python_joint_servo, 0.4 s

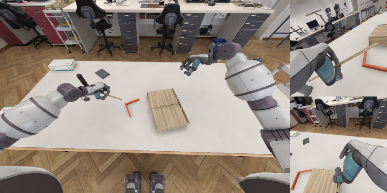R joints 51 47 -21 102 76 -76 37, 703 -249 271, -23 58 -78, 97 10 -21, 24, tips 24 27 134, 25 88 135, 8 54 93. L joints 23 63 -21 117 58 -40 16, 603 302 118, 10 -25 -96, -92 34 -19, 0, tips 25 -44 133, 28 -68 135, 9 -56 78. Torso joints 512. Base. Camera 166 1 714, 59 1 -81, 2 -100 0
right.servo_j([0.891, 0.826, -0.365, 1.780, 1.320, -1.325, 0.644])
right.gripper.move(0.024)
right.move_thumb(0.024, 0.027, 0.134)
right.move_index(0.025, 0.088, 0.135)
right.move_middle(0.008, 0.054, 0.093)
left.servo_j([0.393, 1.097, -0.370, 2.035, 1.011, -0.694, 0.277])
left.gripper.move(0.000)
left.move_thumb(0.025, -0.044, 0.133)
left.move_index(0.028, -0.068, 0.135)
left.move_middle(0.009, -0.056, 0.078)
torso.move(0.512)
base.move(0.000, 0.000, 0.000)

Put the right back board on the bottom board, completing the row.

right.servo_j([0.838, 0.748, -0.298, 1.738, 1.465, -1.288, 0.778])
right.gripper.move(0.019)
right.move_thumb(0.024, 0.031, 0.133)
right.move_index(0.025, 0.085, 0.135)
left.servo_j([0.455, 0.991, -0.387, 2.054, 1.118, -0.594, 0.224])
left.move_thumb(0.026, -0.049, 0.132)
left.move_index(0.028, -0.064, 0.133)
left.move_middle(0.009, -0.055, 0.078)
